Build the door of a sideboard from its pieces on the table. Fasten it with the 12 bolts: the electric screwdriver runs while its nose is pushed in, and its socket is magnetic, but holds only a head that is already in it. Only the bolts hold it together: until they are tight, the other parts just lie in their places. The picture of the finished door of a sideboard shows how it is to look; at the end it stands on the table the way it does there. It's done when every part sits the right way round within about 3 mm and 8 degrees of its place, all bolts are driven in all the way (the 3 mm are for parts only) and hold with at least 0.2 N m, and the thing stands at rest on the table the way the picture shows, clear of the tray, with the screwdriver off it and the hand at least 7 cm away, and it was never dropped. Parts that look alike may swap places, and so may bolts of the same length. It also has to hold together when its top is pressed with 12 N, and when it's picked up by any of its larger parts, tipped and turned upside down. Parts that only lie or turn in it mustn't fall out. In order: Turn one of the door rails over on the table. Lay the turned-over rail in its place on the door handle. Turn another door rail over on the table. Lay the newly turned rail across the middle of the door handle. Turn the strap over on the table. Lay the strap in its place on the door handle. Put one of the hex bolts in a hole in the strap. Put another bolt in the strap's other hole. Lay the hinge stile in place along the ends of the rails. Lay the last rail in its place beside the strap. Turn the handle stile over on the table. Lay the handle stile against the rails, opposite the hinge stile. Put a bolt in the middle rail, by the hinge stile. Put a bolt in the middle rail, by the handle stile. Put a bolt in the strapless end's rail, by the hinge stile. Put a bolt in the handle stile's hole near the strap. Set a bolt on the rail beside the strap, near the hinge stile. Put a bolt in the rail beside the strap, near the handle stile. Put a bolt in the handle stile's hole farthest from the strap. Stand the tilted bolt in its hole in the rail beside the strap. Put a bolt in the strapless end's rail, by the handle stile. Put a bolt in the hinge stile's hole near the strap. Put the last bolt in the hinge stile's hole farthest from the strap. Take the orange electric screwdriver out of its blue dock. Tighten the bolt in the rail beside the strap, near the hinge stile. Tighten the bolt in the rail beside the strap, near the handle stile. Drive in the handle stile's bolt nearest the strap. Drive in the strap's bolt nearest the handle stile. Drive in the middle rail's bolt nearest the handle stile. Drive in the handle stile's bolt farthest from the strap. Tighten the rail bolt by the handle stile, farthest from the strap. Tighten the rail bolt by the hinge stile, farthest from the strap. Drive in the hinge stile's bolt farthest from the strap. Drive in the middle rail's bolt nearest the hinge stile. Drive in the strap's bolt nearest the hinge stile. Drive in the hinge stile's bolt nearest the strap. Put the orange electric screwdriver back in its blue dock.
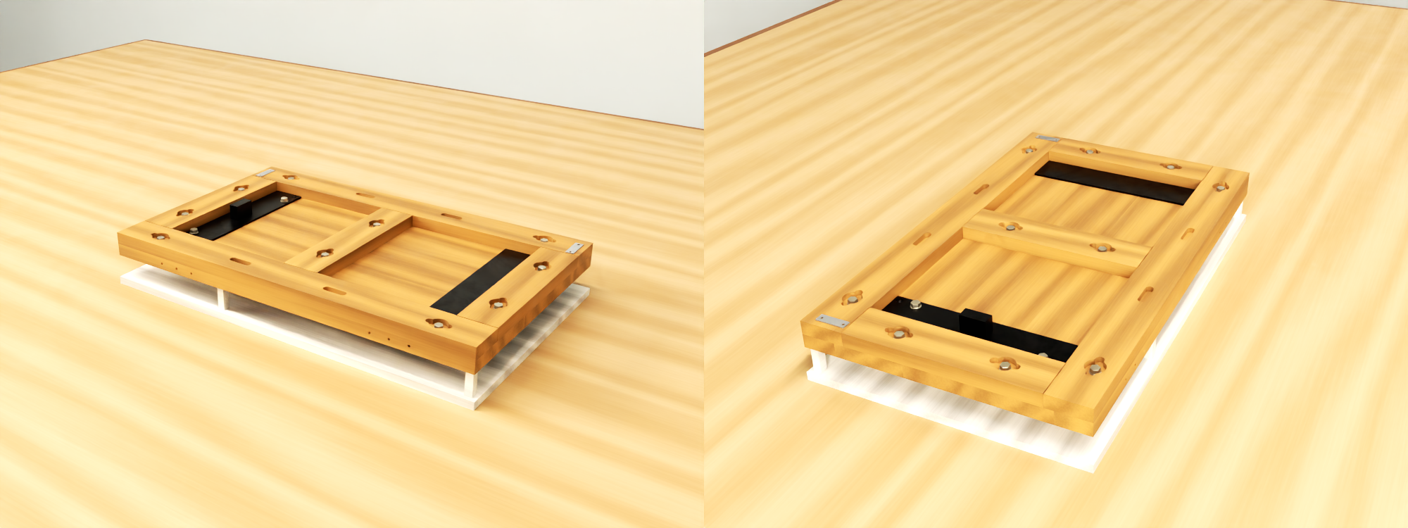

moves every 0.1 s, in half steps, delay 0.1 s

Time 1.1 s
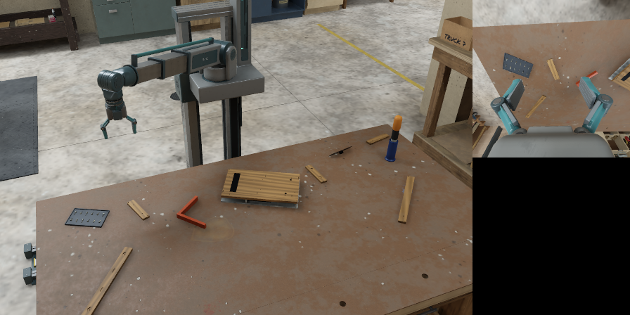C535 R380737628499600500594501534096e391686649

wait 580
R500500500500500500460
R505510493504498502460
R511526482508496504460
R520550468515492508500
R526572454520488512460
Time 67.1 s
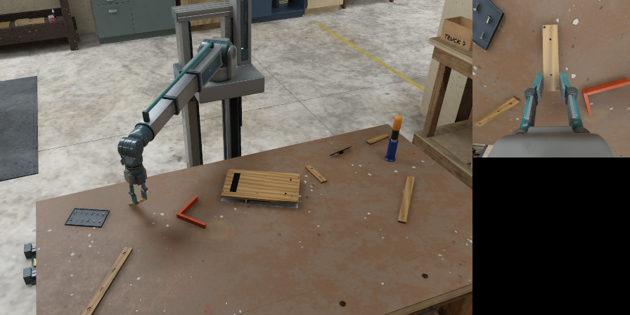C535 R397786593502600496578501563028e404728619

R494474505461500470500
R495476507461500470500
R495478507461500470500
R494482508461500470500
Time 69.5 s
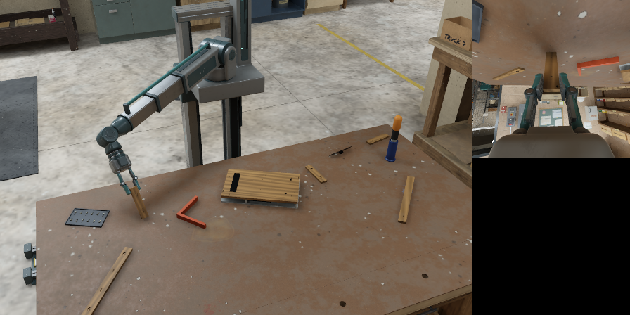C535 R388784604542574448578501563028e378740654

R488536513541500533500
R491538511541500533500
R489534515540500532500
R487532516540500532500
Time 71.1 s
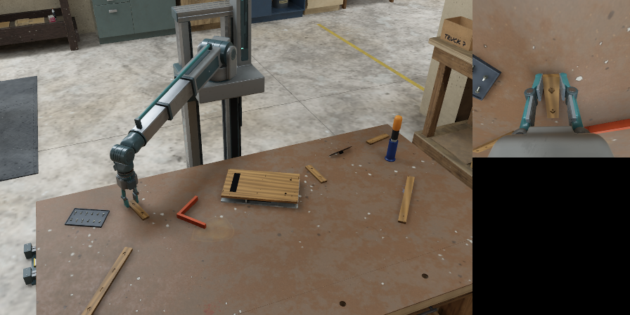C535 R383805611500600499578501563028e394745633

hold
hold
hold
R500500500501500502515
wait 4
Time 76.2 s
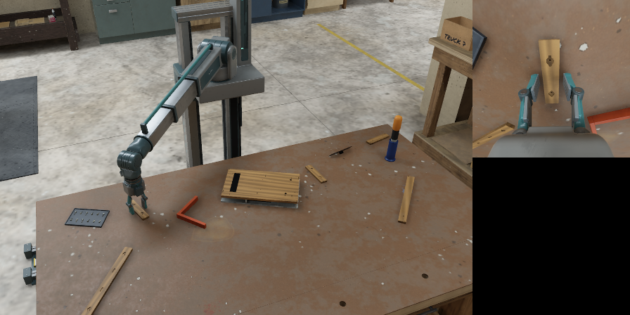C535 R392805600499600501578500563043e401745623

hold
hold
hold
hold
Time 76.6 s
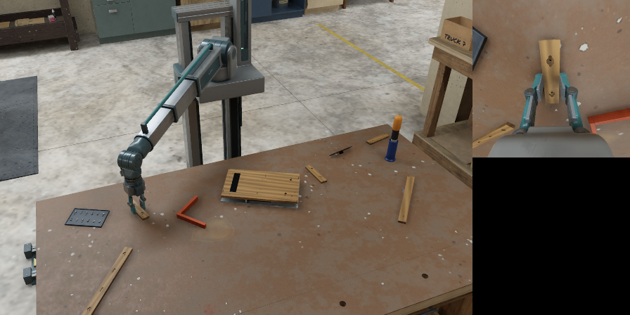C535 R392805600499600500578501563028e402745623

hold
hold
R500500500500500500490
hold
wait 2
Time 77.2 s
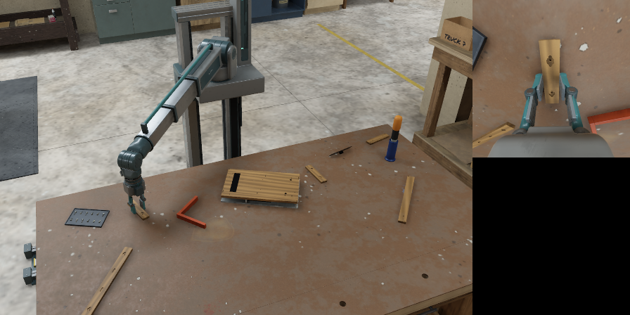C535 R392805600499600500578501563028e402745623

hold
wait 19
R500486500
R502462499
R515442505500504500500
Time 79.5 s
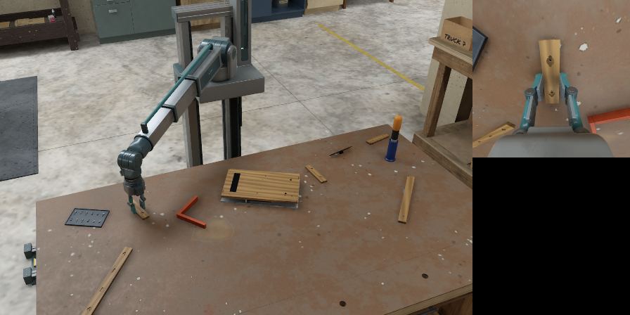C535 R392804600499600500578501563028e402745623

R539436514500510500500
R570448527500518500500
R601464535500526500500
R618476544500530500500
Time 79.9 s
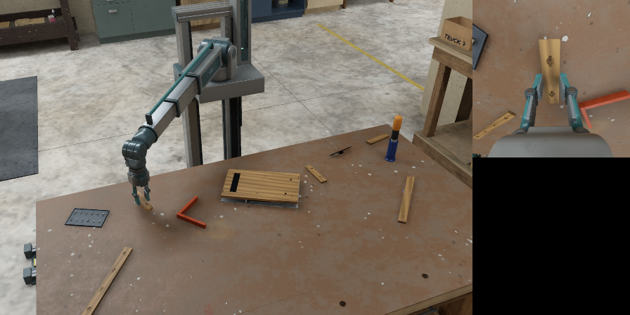C535 R401793603499600500583501556028e410735627

R628482549500532500500
R628484552500534500500
R626484553500534500500
R625486551500534497500
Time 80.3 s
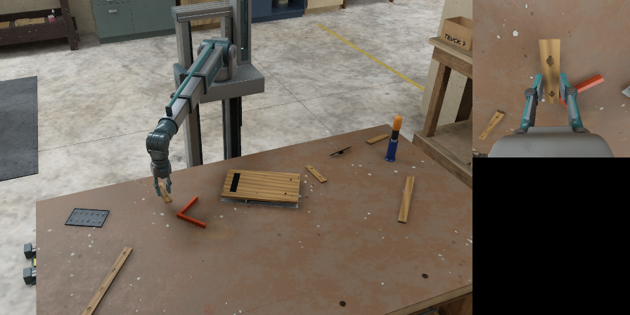C535 R423790612498600500592502539028e430732636

R625488548500534497500
R625490546500534497500
R624490547500534500500
R624488547500534500500
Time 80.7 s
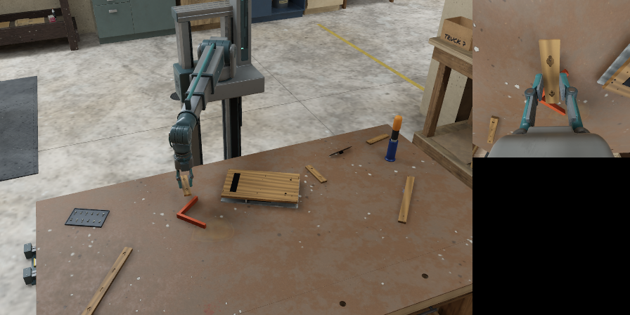C535 R441789619499600500598501522028e444731643

R627486547500534500500
R630484547499534498500
R631484546499534498500
R624490544500532497500
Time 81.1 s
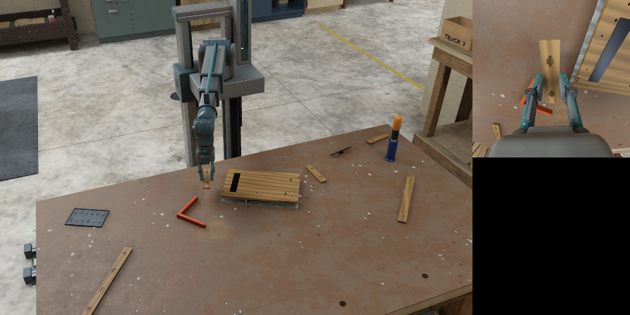C535 R463786628498600499600502502028e462729651

R613502538502528499500
R584518528502520499500
R548534517500512500500
R519532507
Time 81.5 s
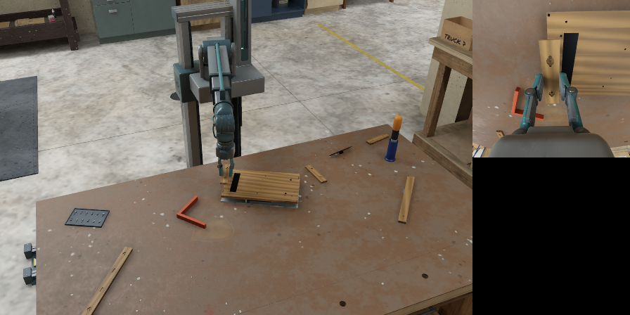C535 R481787634498600500599502487028e479728658

R505522503
hold
hold
hold
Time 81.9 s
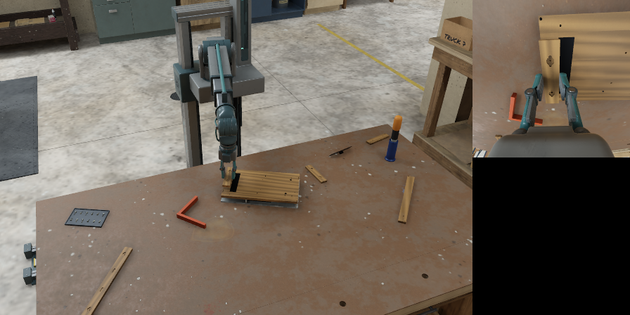C535 R482791635499600499599501485028e481732659

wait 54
R500506500502502499500
R499512498503502497500
R499518498
R499518498503500497500
R497516500
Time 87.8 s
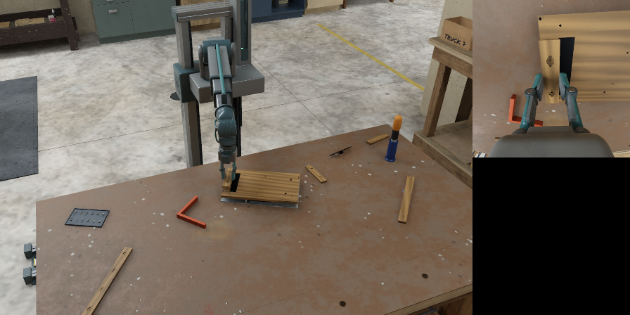C535 R482792634500600501599500485028e480733658

R497514500
R498510501
R498508501
hold
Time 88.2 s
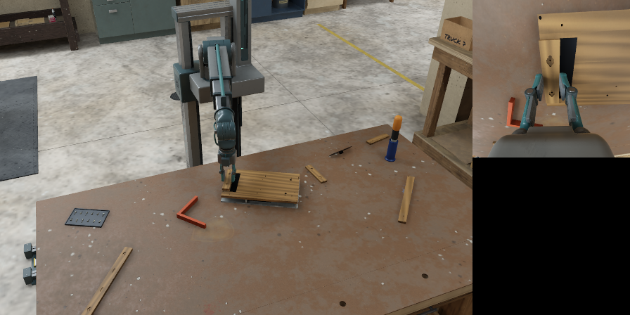C535 R482795634500600502599500485028e479735658

R500506500
R500506500
R500510500
R500508500
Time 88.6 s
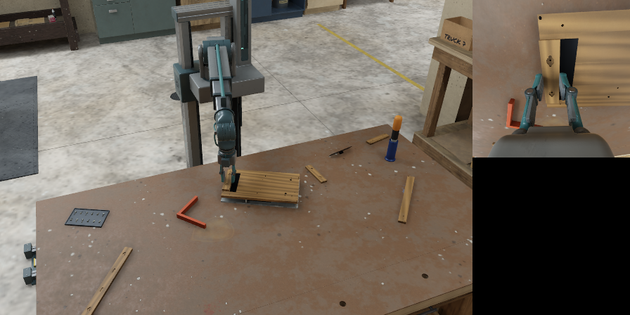C535 R482796635500600501599500485028e479736658

hold
hold
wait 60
R500506500502500499514
R500506500502500499513
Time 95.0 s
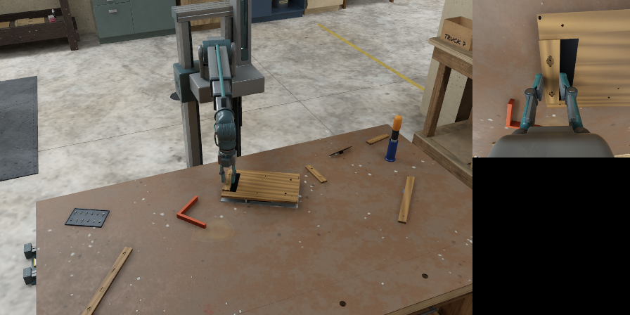C535 R482796635500600501599500485028e480737658

hold
R500504500500500500500
R498490501
R500470503
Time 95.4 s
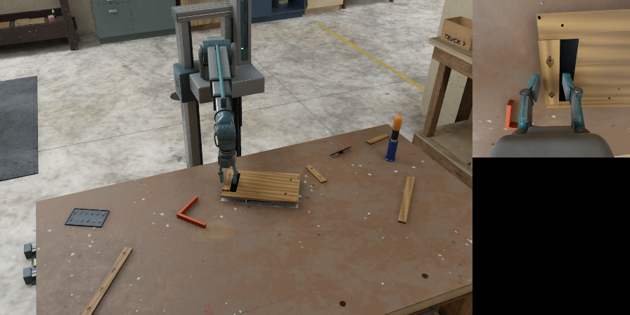C535 R482797635501600501599500485041e479737658

R501452502
R500444500
R500454500
hold
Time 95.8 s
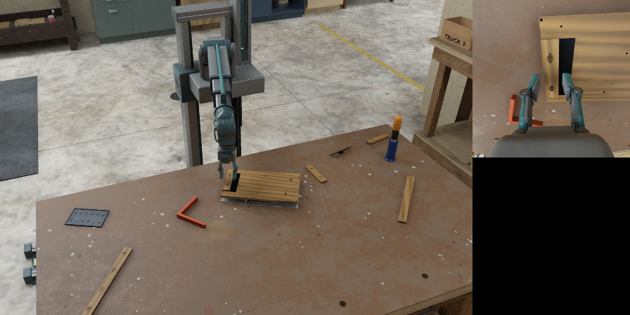C535 R482791635500600501599500485041e480732659

R500490500
R500498500
hold
hold
hold
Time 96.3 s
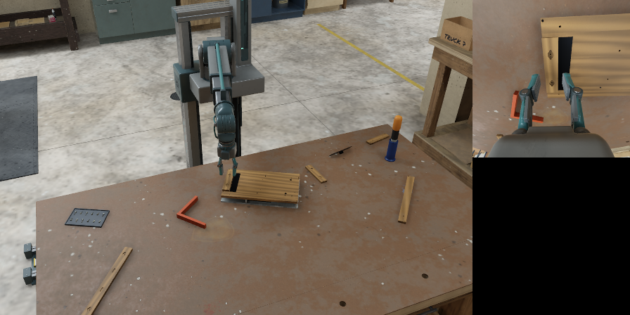C535 R482787635500600501599500485041e479729659

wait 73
R511500507501496502503
R531502515503490503500
R561504532505480506500
R589504546505472509500
R608506556506466510500
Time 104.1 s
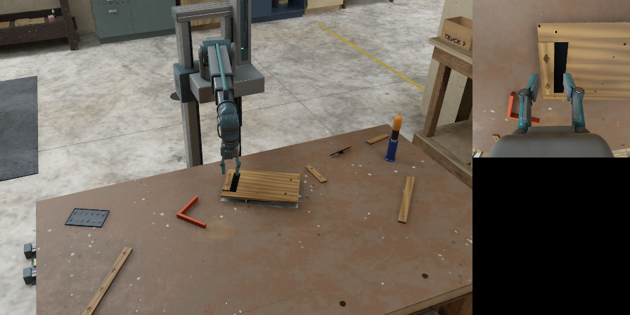C535 R488787638498600503600502492044e488729662

R616508562508462512500
R621510562509462511500
R620508561509460511500
R620506558509460511500
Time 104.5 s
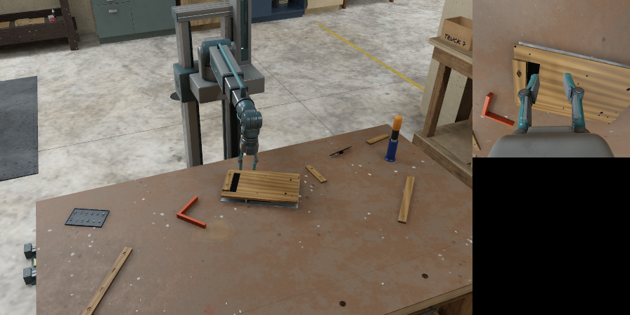C535 R505788647491599505599508511044e503730668

R620502558508460512500
R623502558508462512500
R624500560508462512500
R624500560509462511500
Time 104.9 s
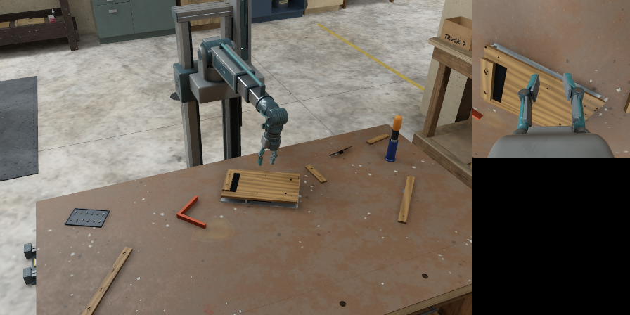C535 R528789658481598507592515537044e530732677

R621498560509460511500
R620500561509460511500
R617502563509460511500
R614504563509462511500
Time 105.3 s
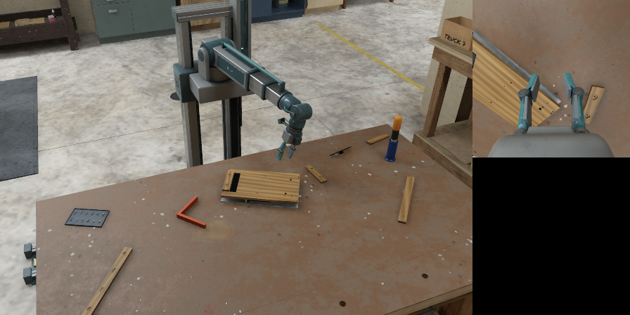C535 R546789667474596506581519555044e546732683

R610502561509462511500
R611502560509462511500
R617504561509460511500
R621506562509460511500
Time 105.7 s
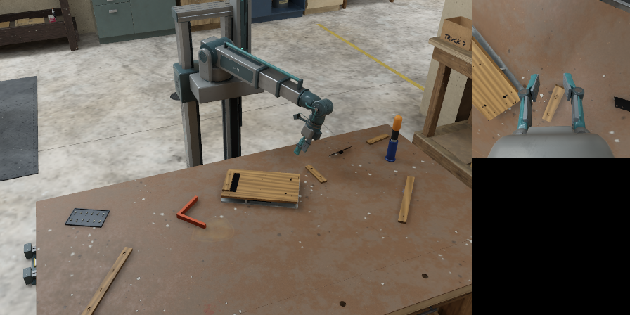C535 R568789679465594503563521575044e572734695

R623508561508460512500
R621508560508462512500
R621506560508462512500
R623502561510462512500
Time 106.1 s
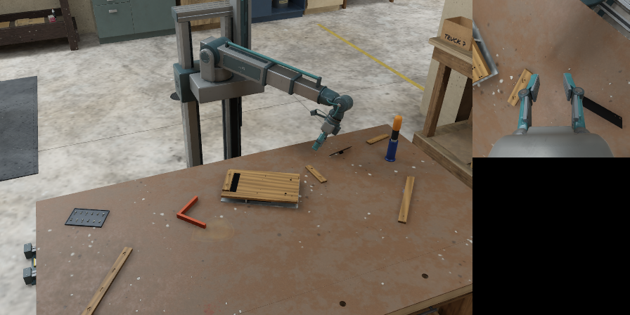C535 R586790688459591499545521587044e589736703

R624500560510460512500
R623500558509460511500
R620502558509462511500
R619502559508462512500
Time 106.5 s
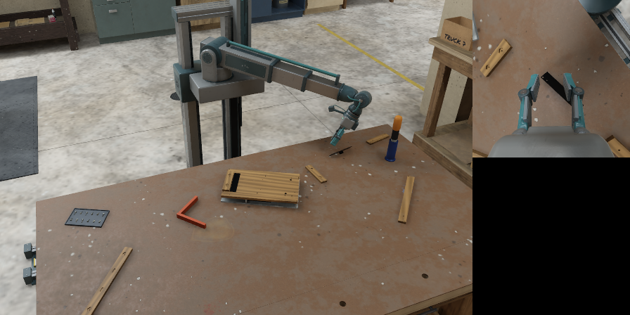C535 R609791699453588492519519596044e617739716

R621504560508462512500
R623506561508460512500
R624506563509460511500
R623506561509460511500
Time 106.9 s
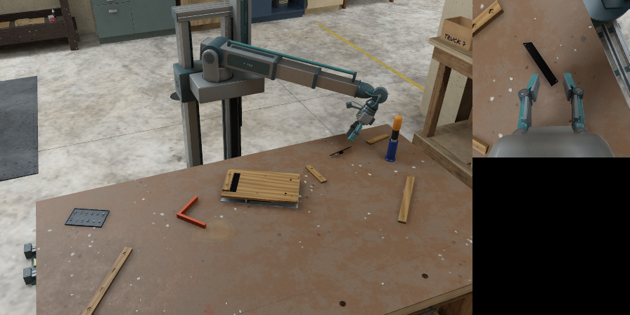C535 R627791708449585486498515599044e633740725

R622506557509462511500
R620506555508462512500
R618504555508462512500
R616502559508462512500
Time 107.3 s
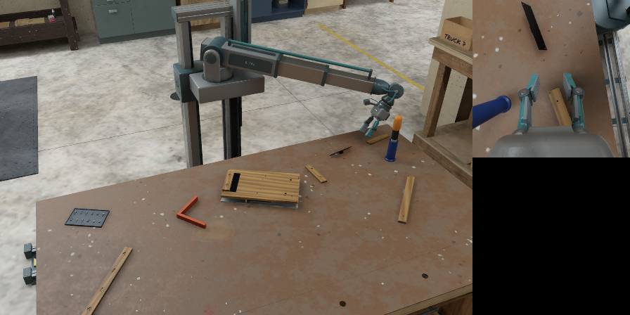C535 R648792718447582478475510596044e654743738

R614500560508462512500
R603500557506466510500
R586500545506472508500
R557502530504482505500
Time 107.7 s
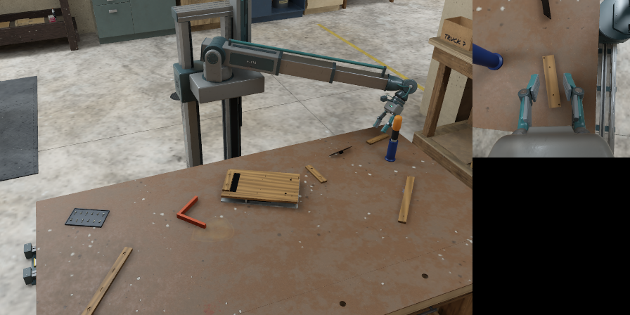C535 R667792728447579470454503589044e673745750

R529500515
R511502507
hold
hold
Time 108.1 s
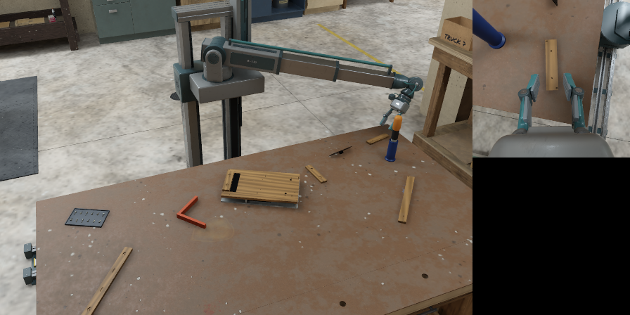C535 R675793732448579467447500585044e680745755

R500500500
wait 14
R500502500
R498518501
R498540501
R498554501
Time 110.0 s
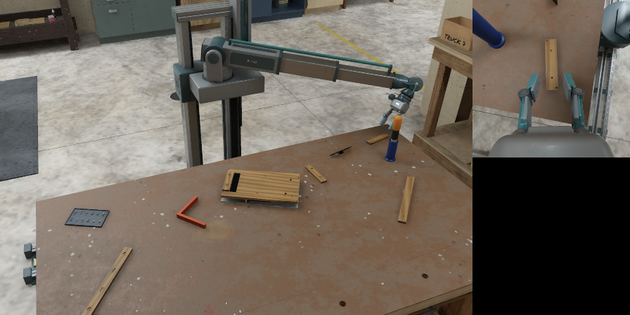C535 R675794732448579467447501585044e679748755

R501554502
R501542502
R501532502
R501520502
